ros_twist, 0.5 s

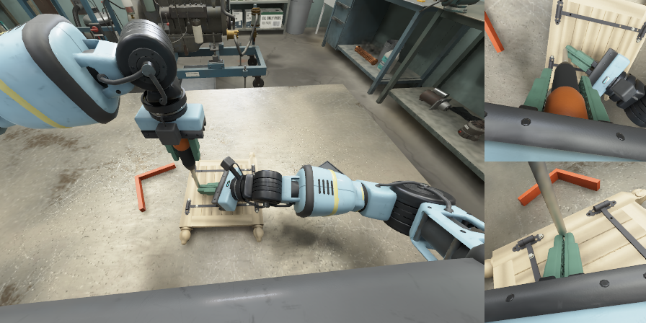R 467 89 805, 31 84 -45, 94 -34 0, 2. L 471 100 962, 0 0 -100, -8 -100 0, 37. Base. Head -5 52. Camera 201 -6 1269, 61 -5 -79, -9 -100 0

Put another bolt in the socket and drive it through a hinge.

right_twist: {linear: {x: 0.000, y: 0.000, z: 0.000}, angular: {x: 0.00, y: 0.00, z: 0.00}}
right_gripper: {position: 0.000}
left_twist: {linear: {x: 0.000, y: -0.001, z: 0.002}, angular: {x: 0.00, y: 0.00, z: 0.04}}
left_gripper: {position: 0.000}
cmd_vel: {linear: {x: 0.000, y: 0.000}, angular: {z: 0.000}}
head: {pan: 0.00, tilt: 0.00}
